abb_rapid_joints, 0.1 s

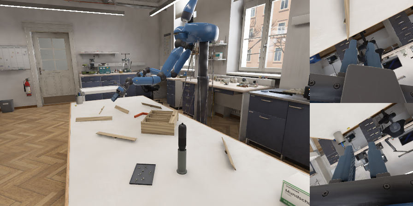R joints -18 24 83 34 -54 -16, 684 82 279, 58 66 -48, -58 75 32, 26. L joints 43 28 65 -16 -45 158, 552 711 173, 41 64 -66, -37 77 52, 18. Torso joints 744. Base. Camera -369 2017 501, 36 -90 -23, -93 -37 -2
T_ROB_R: MoveAbsJ [-17.6,24.0,82.5,33.7,-54.0,-16.2], vmax, fine, tool0;
T_ROB_R: g_MoveTo 26.1;
T_ROB_L: MoveAbsJ [42.9,27.6,64.7,-15.5,-45.0,157.6], vmax, fine, tool0;
T_ROB_L: g_MoveTo 17.9;
Set_torso [744.4];
Set_base [0.0,0.0,0.0];

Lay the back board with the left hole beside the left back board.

T_ROB_R: MoveAbsJ [-17.6,24.0,81.6,34.1,-53.3,-16.9], vmax, fine, tool0;
T_ROB_L: MoveAbsJ [42.8,28.1,62.9,-15.9,-44.1,158.1], vmax, fine, tool0;
Set_torso [716.7];
Set_base [0.0,-0.2,0.0];
